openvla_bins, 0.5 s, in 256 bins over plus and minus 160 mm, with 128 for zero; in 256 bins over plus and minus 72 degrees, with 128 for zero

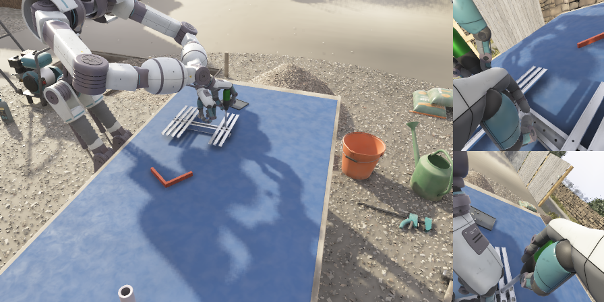R -6 -224 1670, 18 76 63, 78 -50 38, 21, tips 21 39 153, 33 78 154, 8 81 154. L -105 -147 1756, -7 91 42, -68 -35 65, 0, tips 24 -45 133, 27 -72 136, 8 -54 93. Base. Camera 968, 2 -81 -59

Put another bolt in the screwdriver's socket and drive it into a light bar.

129 129 127 128 128 128 12 128 128 128 128 128 128 128 127 127 128 128 128 128 128 128 0 128 128 128 128 128 128 128 128 128 128 128 128
